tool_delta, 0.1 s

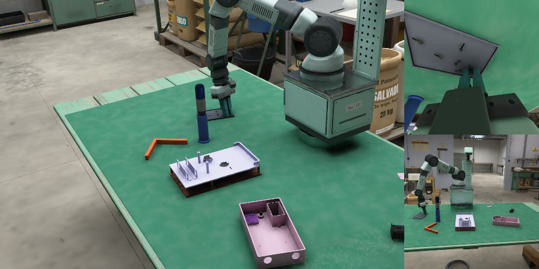R 42 836 1787, 14 98 -16, 75 0 66, 11. Camera 854, -4 46 89, 100 8 0

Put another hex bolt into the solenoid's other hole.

R500500501500500500489
